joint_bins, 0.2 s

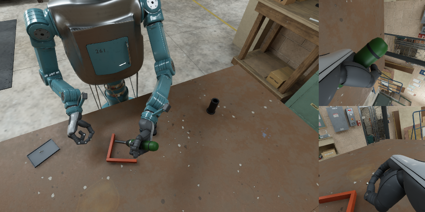R joints -7 17 -12 128 -19 -48 96, 487 -209 80, 67 49 -56, 64 -76 10, 0, tips 18 40 106, 19 53 107, 7 45 63. L joints 51 2 -37 73 54 -29 122, 668 -91 238, 34 -86 39, -62 11 78, 0, tips 35 -64 103, 20 -38 67, 5 -38 66. Torso joints 256. Base. Camera 893 -102 744, -54 28 -79, 43 90 3

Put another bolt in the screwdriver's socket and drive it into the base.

136 125 120 115 129 151 127 0 128 128 128 128 128 128 128 128 128 120 126 125 131 129 136 122 0 128 128 128 128 128 128 128 128 128 128 128 128 128
